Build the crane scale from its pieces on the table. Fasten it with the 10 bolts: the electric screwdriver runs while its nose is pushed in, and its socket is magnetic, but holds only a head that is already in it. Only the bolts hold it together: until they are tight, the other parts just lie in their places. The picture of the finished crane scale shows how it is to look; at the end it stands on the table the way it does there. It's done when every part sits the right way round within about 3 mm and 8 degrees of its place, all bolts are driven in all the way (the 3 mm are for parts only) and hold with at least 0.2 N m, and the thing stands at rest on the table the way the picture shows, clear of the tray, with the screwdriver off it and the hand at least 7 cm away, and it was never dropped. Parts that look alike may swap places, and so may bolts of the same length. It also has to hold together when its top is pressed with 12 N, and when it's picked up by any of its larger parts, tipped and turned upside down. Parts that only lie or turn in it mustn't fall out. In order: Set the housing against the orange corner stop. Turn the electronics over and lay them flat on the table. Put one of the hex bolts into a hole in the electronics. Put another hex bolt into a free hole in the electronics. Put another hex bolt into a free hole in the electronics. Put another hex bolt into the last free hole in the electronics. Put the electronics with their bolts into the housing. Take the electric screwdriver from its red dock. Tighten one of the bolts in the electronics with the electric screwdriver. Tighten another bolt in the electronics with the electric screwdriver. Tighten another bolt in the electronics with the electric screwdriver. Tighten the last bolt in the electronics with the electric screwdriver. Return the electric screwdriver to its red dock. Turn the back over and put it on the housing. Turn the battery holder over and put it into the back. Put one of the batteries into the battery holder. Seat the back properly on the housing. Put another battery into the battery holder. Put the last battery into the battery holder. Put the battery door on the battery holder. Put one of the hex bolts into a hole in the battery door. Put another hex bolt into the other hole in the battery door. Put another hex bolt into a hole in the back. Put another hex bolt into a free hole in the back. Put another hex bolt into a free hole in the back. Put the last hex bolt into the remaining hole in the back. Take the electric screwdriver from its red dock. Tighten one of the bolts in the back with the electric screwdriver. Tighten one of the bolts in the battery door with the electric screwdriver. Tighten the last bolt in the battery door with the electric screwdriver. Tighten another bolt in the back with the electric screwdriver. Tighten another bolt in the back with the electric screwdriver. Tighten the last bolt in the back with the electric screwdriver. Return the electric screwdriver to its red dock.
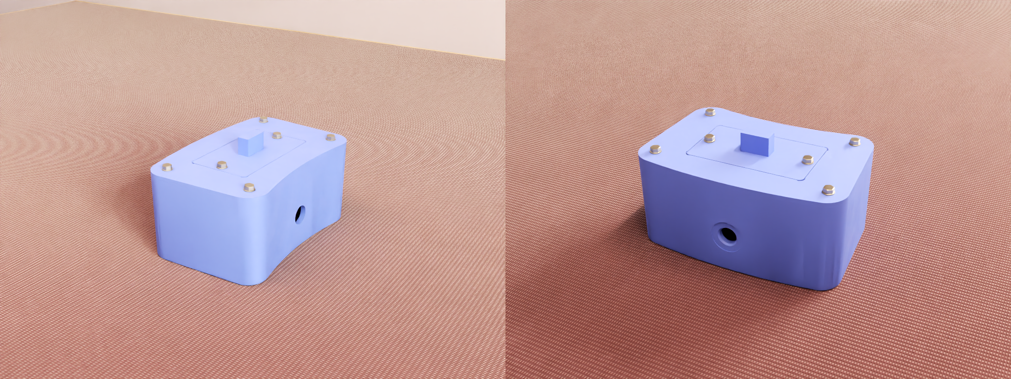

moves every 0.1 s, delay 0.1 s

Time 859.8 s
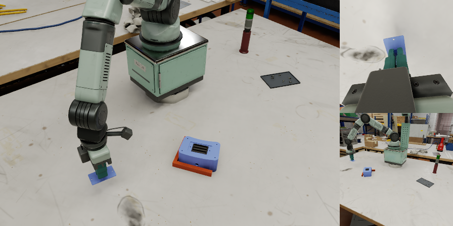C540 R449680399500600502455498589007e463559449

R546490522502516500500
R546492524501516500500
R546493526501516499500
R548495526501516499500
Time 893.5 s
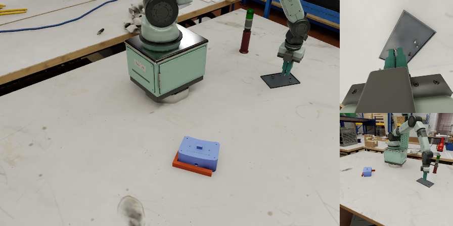C540 R621687541506600507418500557006e568563533

R479483466516500490500
R476485465516501490500
R474486465516502490500e462500410
R473487464515504489500
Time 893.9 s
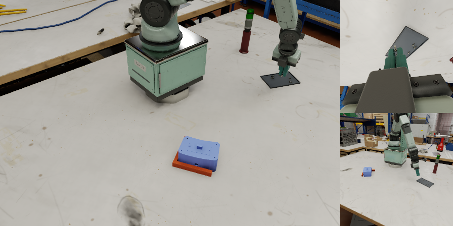C540 R612678527520594529418500558006e558555497

R474489468514506489500
R474490471513508490500
R474492474513510490500
R473492473513512489500
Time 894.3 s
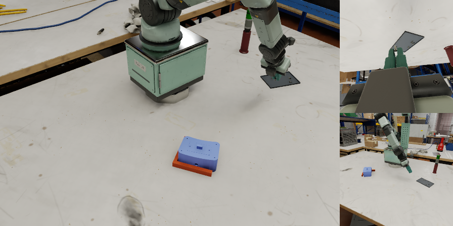C540 R601673513537582544423500564006e537560462

R474491473512512489500
R473492473511512489500
R473494475510512488500
R472495475510512488500
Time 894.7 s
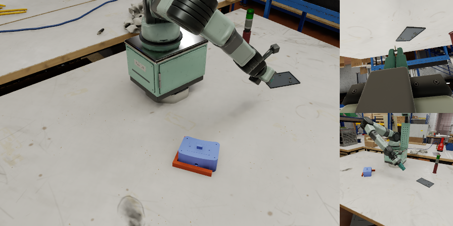C540 R590670502557566549436500577006e505577439

R470495475509511487500
R468494474509511486500
R468492475508511487500
R468493473508512487500
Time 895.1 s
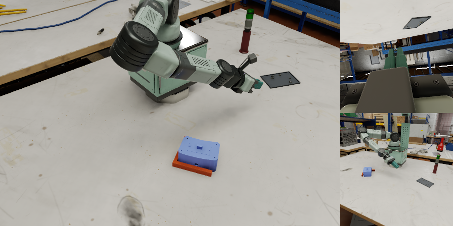C540 R577667491576547545449500586006e468599435

R469494473507512486500
R467497470505513489500
R462499465503515492500
R461500463502515496500
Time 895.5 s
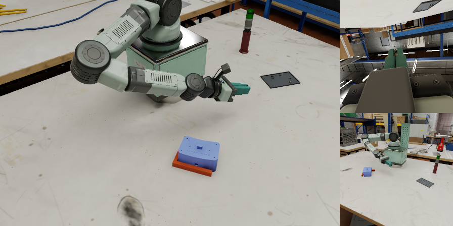C540 R563664479590527533466499594006e435617450

R461500463501515498500
R462502461500515500500
R461504457500516500500
R462506457500515500500
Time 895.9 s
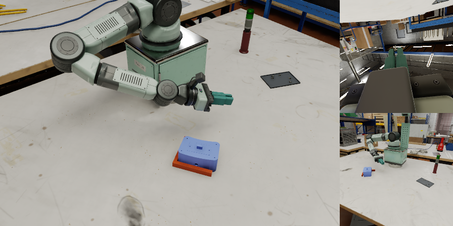C540 R546665463597523512488499599006e415619469

R461507457500515500500e478504536
R461509459500515500500
R461512461500515500500
R464515466500513500500
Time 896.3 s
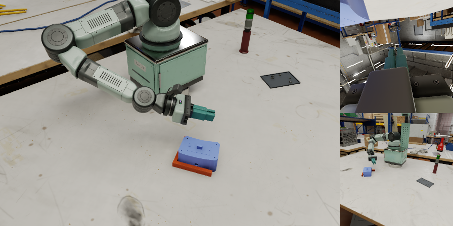C540 R529667445597523490511499599006e406620484

R465518470500510500500
R475519479500506501500
R485519488
R493517495500501500500
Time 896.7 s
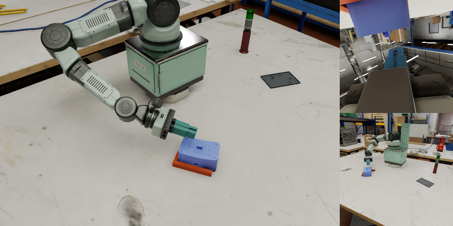C540 R515675432594523476525499597006e403624492

R496513498
hold
R500502500
hold
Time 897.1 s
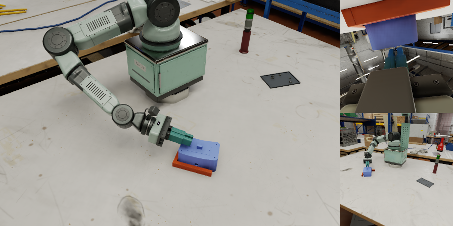C540 R513680431594523475526499597006e404627493

hold
R500500500
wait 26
R500502499
R499504499
R500504499
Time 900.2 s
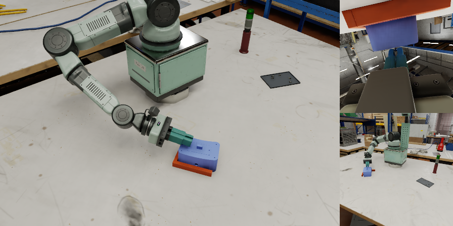C540 R513681431594523475526499597006e404628492

R500503500
R500502499
R500501499
R501500500
